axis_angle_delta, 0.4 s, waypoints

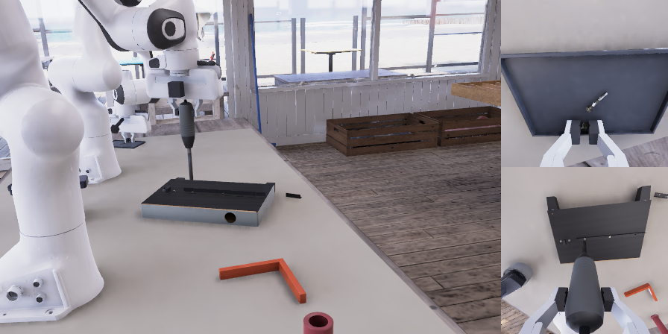R 340 -13 263, 1 3 -100, 85 -53 0, 38. L 148 756 16, 0 0 -100, -86 52 0, 9. Camera 260 -1189 486, 19 93 -31, 98 -21 -4

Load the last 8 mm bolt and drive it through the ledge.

right position: 0.0 0.0 0.1; gripper: 0.0
left position: 0.0 0.0 0.2; gripper: 0.7
